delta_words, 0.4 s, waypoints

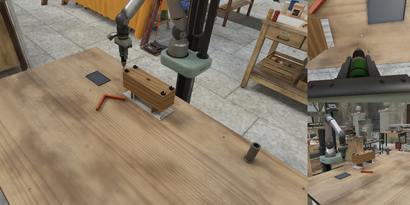R -148 686 1243, 0 100 1, -72 -1 70, 33. Base. Camera 1620, 4 65 76, 100 -6 0

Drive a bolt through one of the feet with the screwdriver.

R down 4 tipaway 0 close 10 B500500500
